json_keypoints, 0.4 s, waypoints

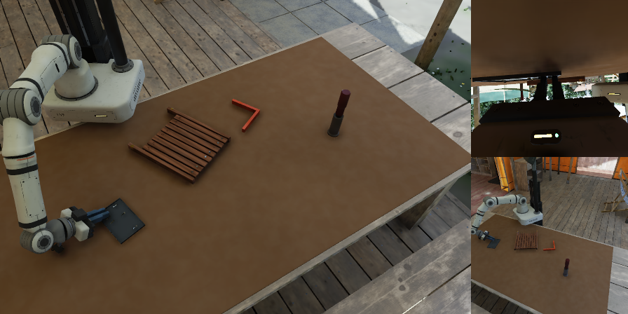R 544 200 778, -69 52 -50, -61 -79 1, 10. Base. Camera 1133 662 1849, -62 -2 -78, -4 100 1
{"arm": {"points": [626.1, 136.9, 838.0, 552.8, 211.7, 777.6, 534.4, 187.8, 777.8]}, "base": [0.0, 0.0, 0.000]}

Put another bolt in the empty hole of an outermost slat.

{"arm": {"points": [625.5, 137.0, 838.0, 549.1, 207.8, 777.4, 536.9, 191.8, 777.5]}, "base": [0.2, 0.0, 0.000]}
